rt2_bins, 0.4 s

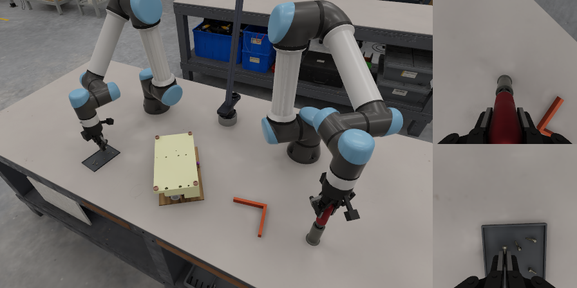R 474 -425 43, -1 0 -100, 18 98 0, 2. L 471 558 188, 0 0 -100, 64 -77 0, 34. Camera 1021 484 911, -63 -35 -69, -46 89 -2

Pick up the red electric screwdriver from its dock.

0 136 182 153 143 173 122 255 128 129 169 128 128 128 184
